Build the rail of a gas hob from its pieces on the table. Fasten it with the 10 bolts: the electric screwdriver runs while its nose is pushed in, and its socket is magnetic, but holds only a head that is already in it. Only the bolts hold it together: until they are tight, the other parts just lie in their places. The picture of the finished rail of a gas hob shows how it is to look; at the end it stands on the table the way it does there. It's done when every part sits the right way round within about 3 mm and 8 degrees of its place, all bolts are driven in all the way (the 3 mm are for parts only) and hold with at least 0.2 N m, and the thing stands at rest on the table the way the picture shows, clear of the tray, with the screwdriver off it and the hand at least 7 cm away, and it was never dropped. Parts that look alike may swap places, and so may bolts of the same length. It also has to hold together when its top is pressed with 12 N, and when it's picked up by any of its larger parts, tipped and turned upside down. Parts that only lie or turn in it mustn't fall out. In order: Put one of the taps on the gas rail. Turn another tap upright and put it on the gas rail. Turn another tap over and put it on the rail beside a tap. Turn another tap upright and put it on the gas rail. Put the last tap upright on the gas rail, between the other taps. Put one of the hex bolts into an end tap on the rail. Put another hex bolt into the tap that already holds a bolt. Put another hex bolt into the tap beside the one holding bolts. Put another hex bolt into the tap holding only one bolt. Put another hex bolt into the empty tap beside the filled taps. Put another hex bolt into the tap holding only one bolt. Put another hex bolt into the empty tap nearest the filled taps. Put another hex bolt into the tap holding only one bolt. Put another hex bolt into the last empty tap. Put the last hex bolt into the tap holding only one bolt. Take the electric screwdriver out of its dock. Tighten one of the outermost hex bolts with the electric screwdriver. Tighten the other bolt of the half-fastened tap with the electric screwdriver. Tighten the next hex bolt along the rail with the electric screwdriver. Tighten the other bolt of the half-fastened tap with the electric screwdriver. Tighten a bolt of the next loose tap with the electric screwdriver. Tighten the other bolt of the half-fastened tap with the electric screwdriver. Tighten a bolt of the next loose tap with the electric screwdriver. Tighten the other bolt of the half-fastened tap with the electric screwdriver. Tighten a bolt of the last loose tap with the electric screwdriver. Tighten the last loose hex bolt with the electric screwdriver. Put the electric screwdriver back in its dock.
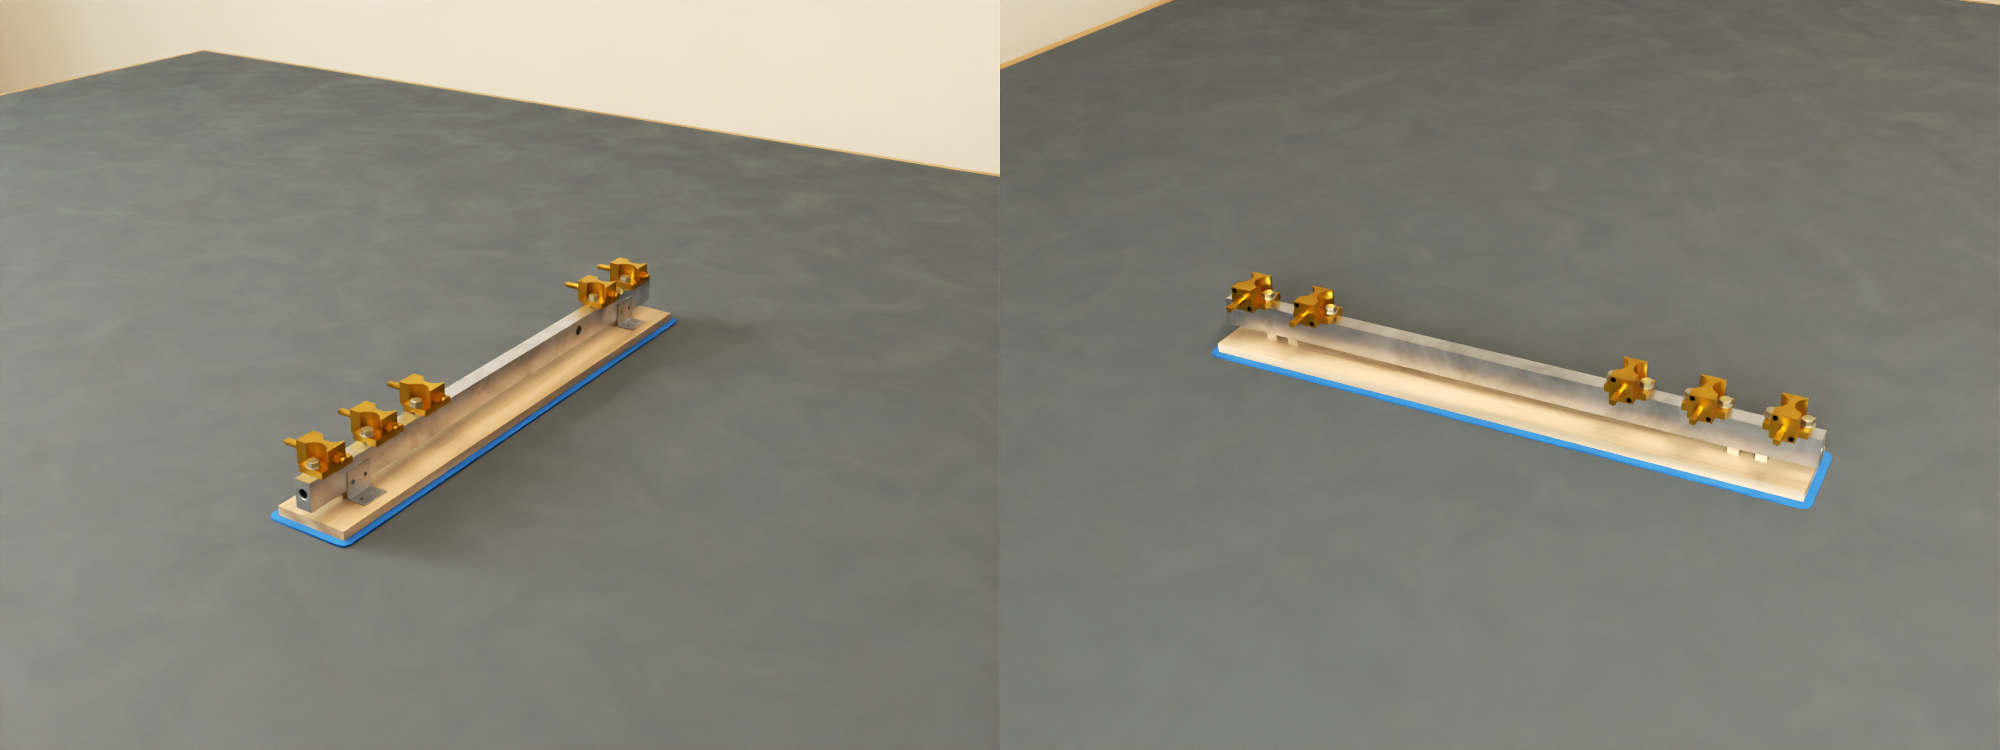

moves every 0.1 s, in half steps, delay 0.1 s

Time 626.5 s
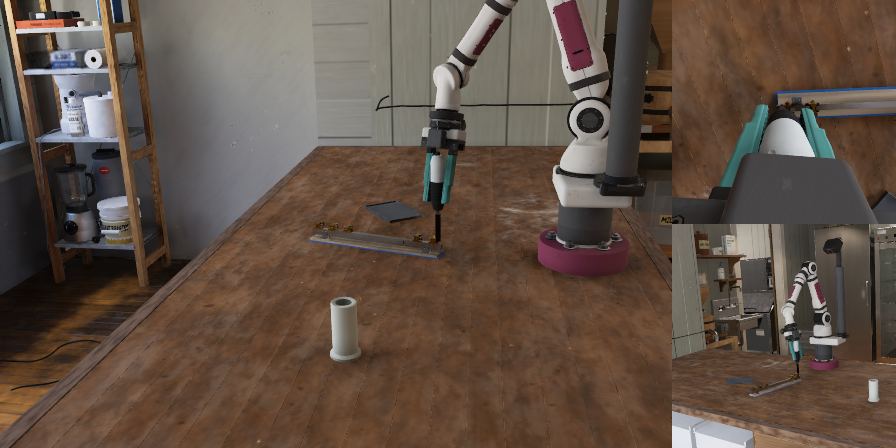C518 R552601585486597479419501558030

hold
hold
hold
hold
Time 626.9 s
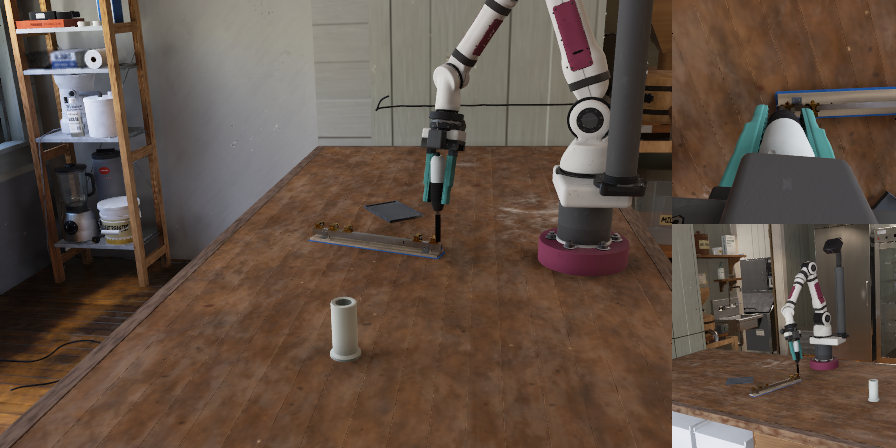C518 R552601585486597479419501558030

R500508500
hold
hold
hold
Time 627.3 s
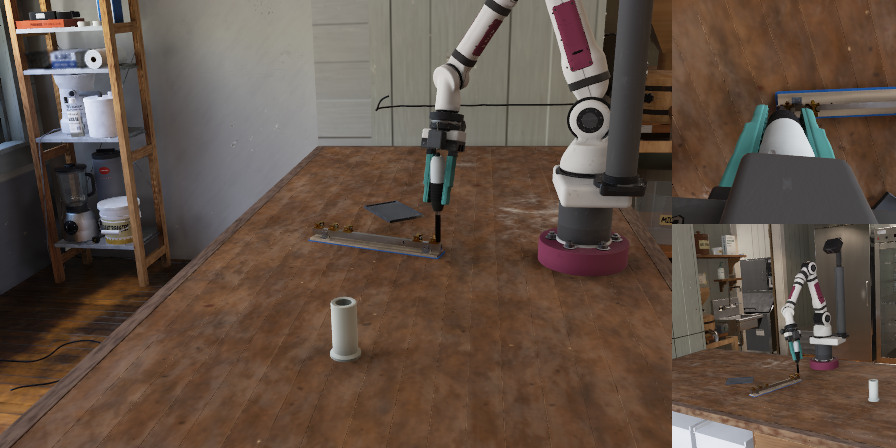C518 R553602585486597479419501558030

hold
hold
hold
R500508500
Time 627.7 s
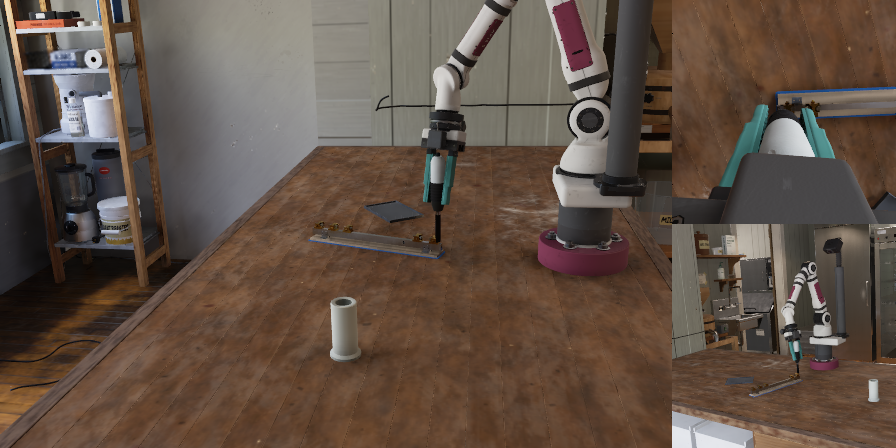C518 R553602585486597479419501558030

hold
hold
hold
hold
